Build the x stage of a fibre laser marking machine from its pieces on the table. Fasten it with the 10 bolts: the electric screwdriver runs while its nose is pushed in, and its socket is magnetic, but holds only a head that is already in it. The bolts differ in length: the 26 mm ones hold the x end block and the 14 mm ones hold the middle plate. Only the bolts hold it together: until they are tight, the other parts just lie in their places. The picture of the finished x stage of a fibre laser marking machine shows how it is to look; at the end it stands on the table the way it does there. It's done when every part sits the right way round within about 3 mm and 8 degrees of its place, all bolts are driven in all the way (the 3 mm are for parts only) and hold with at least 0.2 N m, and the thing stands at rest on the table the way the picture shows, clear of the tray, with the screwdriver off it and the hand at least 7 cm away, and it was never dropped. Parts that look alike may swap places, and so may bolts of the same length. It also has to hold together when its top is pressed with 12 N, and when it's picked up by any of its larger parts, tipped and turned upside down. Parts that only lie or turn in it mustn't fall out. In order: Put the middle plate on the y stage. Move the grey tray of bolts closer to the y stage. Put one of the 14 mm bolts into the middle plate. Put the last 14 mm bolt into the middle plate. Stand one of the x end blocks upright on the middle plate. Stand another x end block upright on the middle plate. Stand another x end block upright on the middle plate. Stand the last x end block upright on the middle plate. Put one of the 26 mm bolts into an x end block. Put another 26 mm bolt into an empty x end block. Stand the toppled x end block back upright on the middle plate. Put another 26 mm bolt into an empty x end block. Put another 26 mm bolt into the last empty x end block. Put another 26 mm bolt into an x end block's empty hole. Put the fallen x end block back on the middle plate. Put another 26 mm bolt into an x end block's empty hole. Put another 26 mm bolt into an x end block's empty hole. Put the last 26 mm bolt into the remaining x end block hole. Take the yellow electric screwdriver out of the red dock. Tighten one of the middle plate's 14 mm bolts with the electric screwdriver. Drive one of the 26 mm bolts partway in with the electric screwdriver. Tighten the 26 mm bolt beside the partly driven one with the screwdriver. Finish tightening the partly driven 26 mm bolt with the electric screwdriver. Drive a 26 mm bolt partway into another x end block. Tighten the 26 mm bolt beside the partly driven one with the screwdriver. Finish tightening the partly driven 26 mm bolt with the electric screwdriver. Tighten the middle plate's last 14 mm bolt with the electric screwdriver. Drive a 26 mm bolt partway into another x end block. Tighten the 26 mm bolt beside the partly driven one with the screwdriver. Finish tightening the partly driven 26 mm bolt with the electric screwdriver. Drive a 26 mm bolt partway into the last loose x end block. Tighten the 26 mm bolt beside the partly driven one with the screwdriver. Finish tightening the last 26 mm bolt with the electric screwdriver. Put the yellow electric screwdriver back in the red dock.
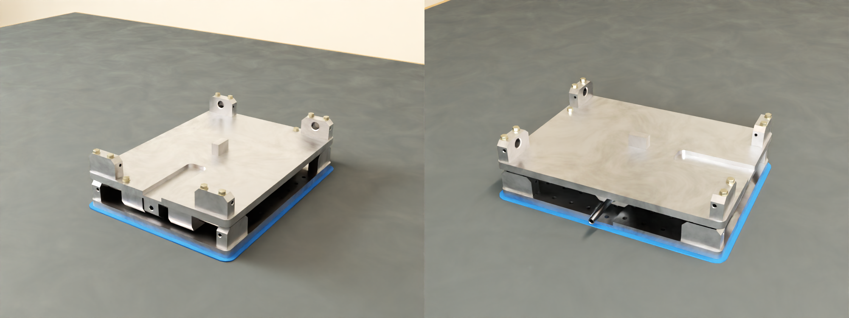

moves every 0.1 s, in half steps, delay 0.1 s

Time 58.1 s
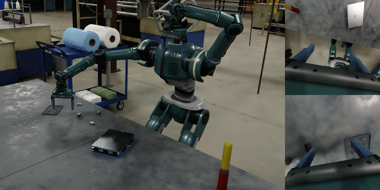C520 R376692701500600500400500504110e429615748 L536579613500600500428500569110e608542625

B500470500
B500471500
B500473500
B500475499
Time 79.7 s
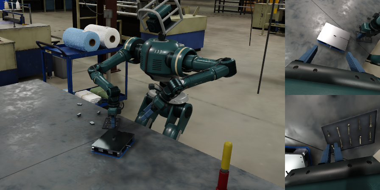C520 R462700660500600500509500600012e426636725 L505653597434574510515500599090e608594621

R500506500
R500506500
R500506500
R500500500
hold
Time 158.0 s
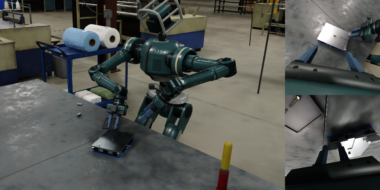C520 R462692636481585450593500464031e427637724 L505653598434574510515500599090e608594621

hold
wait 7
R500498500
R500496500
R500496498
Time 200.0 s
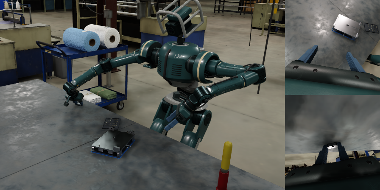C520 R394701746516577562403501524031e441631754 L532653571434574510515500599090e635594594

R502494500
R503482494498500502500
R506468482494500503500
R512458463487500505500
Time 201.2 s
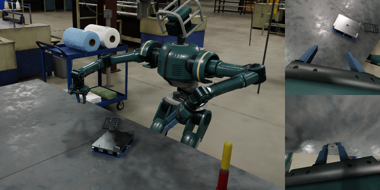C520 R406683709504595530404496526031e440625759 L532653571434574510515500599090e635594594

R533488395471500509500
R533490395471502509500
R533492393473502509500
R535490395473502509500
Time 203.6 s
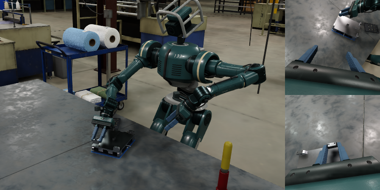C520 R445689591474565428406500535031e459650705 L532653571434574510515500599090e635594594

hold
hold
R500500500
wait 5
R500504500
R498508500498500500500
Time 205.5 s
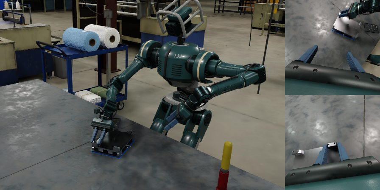C520 R444692591473564428406500535031e460651705 L532653572434574510515500599090e635594594

hold
R500500500500500500500
hold
hold
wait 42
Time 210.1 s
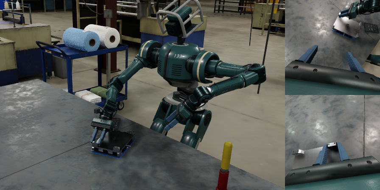C520 R444692591473564428406500535031e460651705 L532653571434574510515500599090e635594594

hold
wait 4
R500500500500500500514
R500500500500500500508
hold
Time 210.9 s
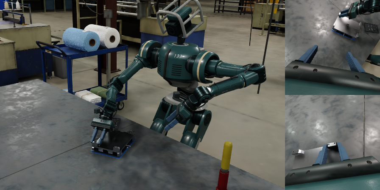C520 R444692591473564428406500535036e460651705 L532653571434574510515500599090e635594594

hold
hold
R500498500 L496494502
R500496502 L491488505500502498500
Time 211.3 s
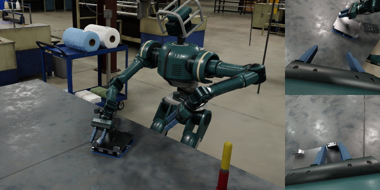C520 R444692591473564428406500535039e460651705 L532653571434574510515500599090e635594594

R500488504 L479480514498506496500
R501482508500500500503 L466474519498508496500
R504470517503502494500 L451476525499512494500
R505462527505506486494 L438480532499514494500
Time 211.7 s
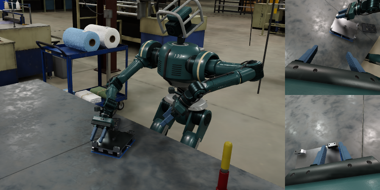C520 R445689593474564428406501535042e459651707 L526648575436576512519500598090e631590593

R504460545509512475500 L430488535497514494500
R504466565514520465490 L428494537497512494500
R506480581518524458500 L428500539499512492500
R509494593523528454495 L428502539499514494500
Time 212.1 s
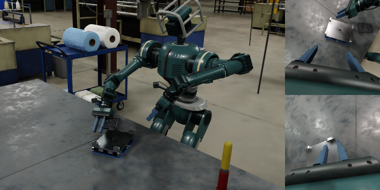C520 R446680604480574436413516546029e454649712 L511646582442580517529501596090e615581589

R506506601525532454500 L434506536499514494500
R506512603527534454495 L445506531498510496500
R508518605528534457500 L460504522498508498500
R510522605530536459495 L475504514
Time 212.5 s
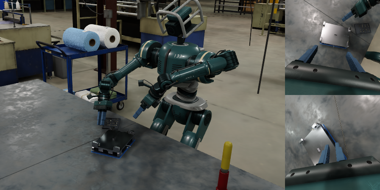C520 R447681626495588454435532569019e451649723 L497647590448582521538500592090e598578587

R510526603534538463500 L489502507500502498500
R508526601536538465500
R508530599537540468500 L500500500
R508538597539540470500
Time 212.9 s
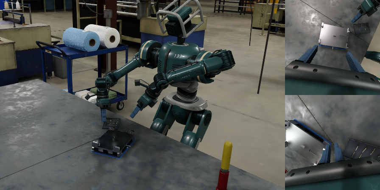C520 R450686648510596475466526590014e449650733 L495647591449583522540500592090e593577587

R508542585537536476500
R505542571532532479503
R505534551526524484500
R503522528517514492495
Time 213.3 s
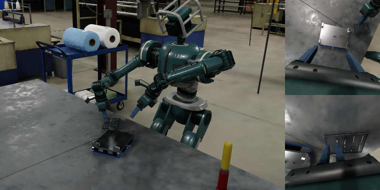C520 R451694665523597496494506600017e450651740 L495648591449583522540500592090e593577587

R503512512508508497500
R500506504
hold
hold
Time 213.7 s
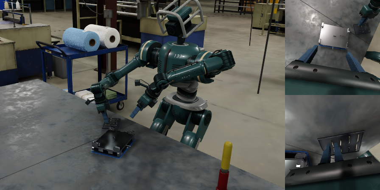C520 R452697668525597500499501600012e450652741 L495648591449583522540500592090e594577587

R500498500
hold
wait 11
R500502500
R500506500
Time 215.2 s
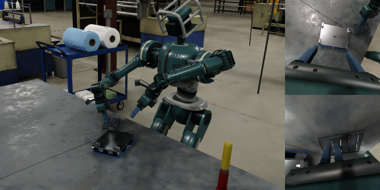C520 R451696668525597500499501600012e450652741 L495648591449583522540500592090e594577587

R500512500
R498516500502498500500
R498518498
R498516498
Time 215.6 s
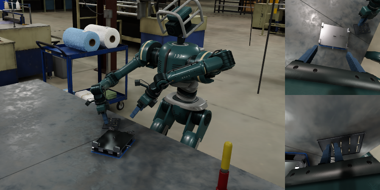C520 R451699668525597501498500600012e451653740 L495648591449583522540500592090e593577587

R500514500
R500508500
R500506500
R500504500
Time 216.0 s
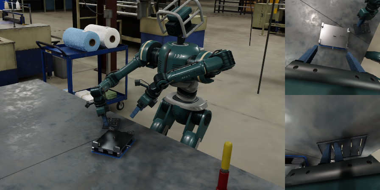C520 R451701668525597501498500600012e451653740 L495647591449583522540500592090e593577587

R500502500500500500488
hold
hold
R500500502
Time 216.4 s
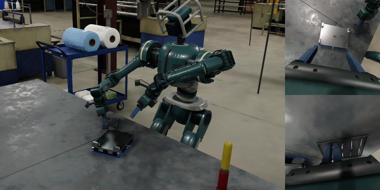C520 R451701667525597501498500600006e451653740 L495648591449583522540500592090e594577587

hold
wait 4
Re485480505
hold
hold
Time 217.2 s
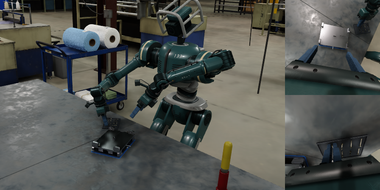C520 R451701668525597501498500600006e450652740 L495647591449583522540500592090e593577587

hold
hold
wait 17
R500496498
R500488498498498500500
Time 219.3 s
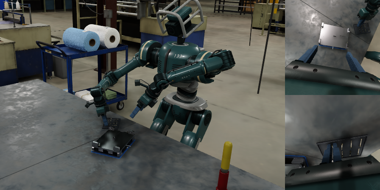C520 R451701668525597501498500600006e449651741 L495648591449583522540500592090e594577587

R501474492492494501500
R500462484486488503500
R499454468475480506500
R499452452465472507500
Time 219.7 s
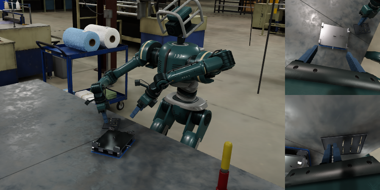C520 R451695665524597494491508599006e448649741 L495648591449583522540500592090e593577587

R496456437459466510500
R495462425456464516500
R494464419456464520500
R492466417456466522500
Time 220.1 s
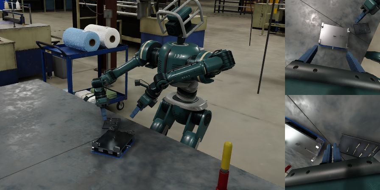C520 R450686651519594471465535587006e448648740 L495648591449583522540500592090e593577587

R494470415457468524500
R496472415457468528500
R498476417459470530500
R496480417459472532500
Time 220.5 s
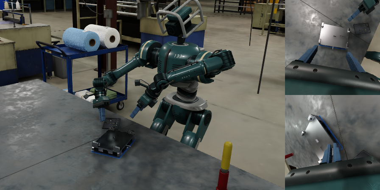C520 R449680632513583446437549561006e448649735 L495648591449583522540500592090e593577587

R494482415460472536500
R494486417460474538500
R494488417462478540500
R492490419464480543500
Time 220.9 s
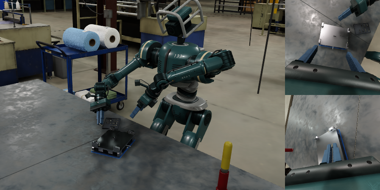C520 R447676614506567426415542531006e451651728 L495648591449583522540500592090e593577587

R494496419463482545500
R498506421465484545500
R499516432470488543500
R497522445474492538500
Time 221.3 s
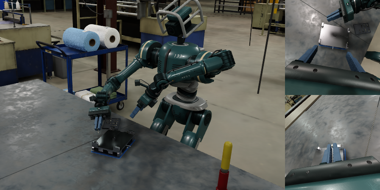C520 R446676596498546411402517511006e455654720 L495648591449583522540500592090e593577587

R499528466481494526500
R500526480488496517500
R499518492
R500512498
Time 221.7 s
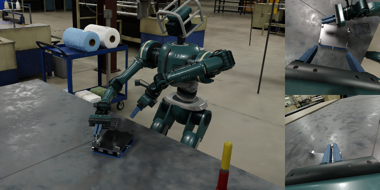C520 R446680589495534406400500505006e459656715 L495648591449583522540500592090e593577587

R500506500500500500500
hold
hold
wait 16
R502504502500500498500
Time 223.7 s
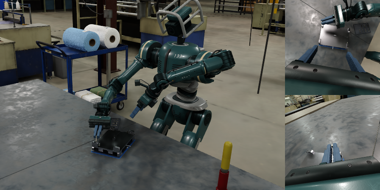C520 R446681589495534406400500505006e459656715 L495648591449583522540500592090e594577587

R502510502499500494500
R500510502
R498508500
R500506500
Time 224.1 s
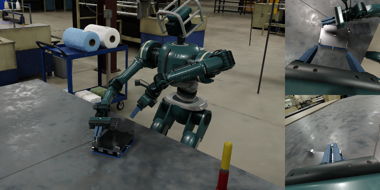C520 R446683589496533406400503505006e458656715 L495648591449583522540500592090e594577587

hold
R502504500
R500506500
R500508500
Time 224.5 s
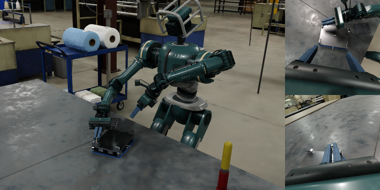C520 R446684589496533406400503505006e459656715 L495648591449583522540500592090e593577587

R500508500
R500510500
R500510500
R500506500
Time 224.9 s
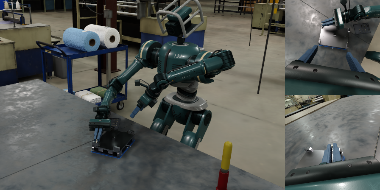C520 R446686589496533406400503505006e459656714 L495648591449583522540500592090e593577587

hold
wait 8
R498500500
hold
R498500500
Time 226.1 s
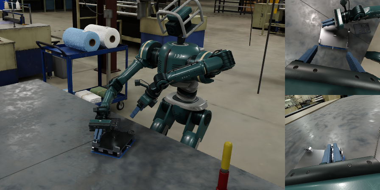C520 R446687589496533406400503505006e459656714 L495648591449583522540500592090e594577587

hold
hold
hold
hold
hold
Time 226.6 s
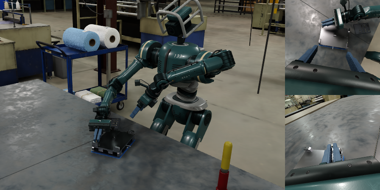C520 R446687589496533406400503505006e458655714 L495648591449583522540500592090e594577587

hold
Re512512499
hold
hold
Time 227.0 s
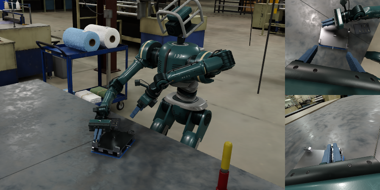C520 R446687589496533406400503505006e459656714 L495647591449583522540500592090e593577587

hold
hold
hold
hold
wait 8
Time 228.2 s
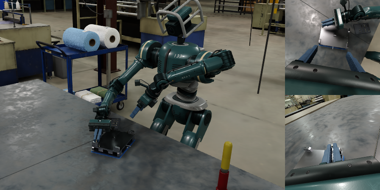C520 R446687589496533406400503505006e460657714 L495648591449583522540500592090e593577587

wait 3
R500500500500500500515
R500500500500500500511
hold
hold
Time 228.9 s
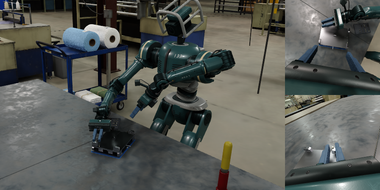C520 R446687589496533406400503505017e460657714 L495648591449583522540500592090e593577587

hold
hold
R500498502
R499492506
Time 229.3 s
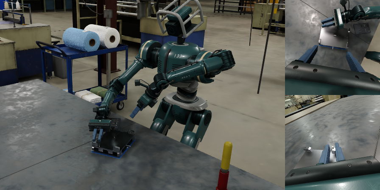C520 R446687589496533406400503505017e460657714 L495648591449583522540500592090e593577587

R499486512
R500476516502502496500
R502466520505502492500
R507464533512504483500
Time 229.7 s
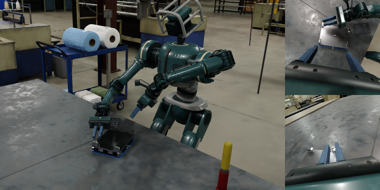C520 R446683592496534406400505506017e460658717 L495648591449583522540500592090e593577587

R509464549519506474503
R510474563523508466500e480494542
R511484573528512461495
R514496582532514457500
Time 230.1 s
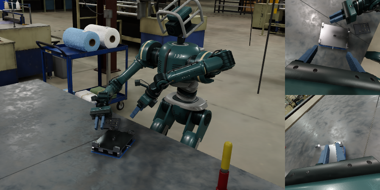C520 R448676604499548412404523514020e458659724 L495648591449583522540500592090e593577587

R518502584532516457496
R517508586534518457500
R517514586536520459500
R517518586536524463500
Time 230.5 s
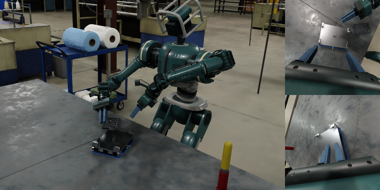C520 R451676623507567426418546535014e455657734 L495648591449583522540500592090e594578587

R518520582536524465500
R520522582538526466503
R520522584539528468500
R517520586539530472495
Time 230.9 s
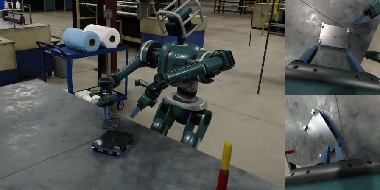C520 R455680641513582445440551562017e453655742 L495648591449583522540500592090e594578587

R515522586539530474500
R514526586541532474500
R514528584542532478500
R514530584542532480500
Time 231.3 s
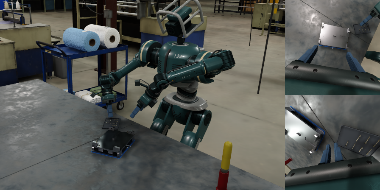C520 R458685660519592467467538586012e452654749 L495648591449583522540500592090e594578587

R514534582542534484500
R511536573539532488500
R512538563537528490500
R508532545529522493500
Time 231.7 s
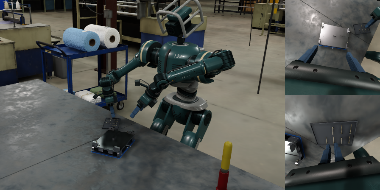C520 R461692676523597490493512599012e453653754 L495648591449583522540500592090e594578587

R505524527519514496500
R501512512510506499500
R500504504
R500500500500500500500
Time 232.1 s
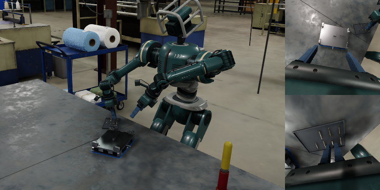C520 R462696682525597500502500600012e453653755 L495648591449583522540500592090e594577587

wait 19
R500504500
R500508500
R500514500
R498518500
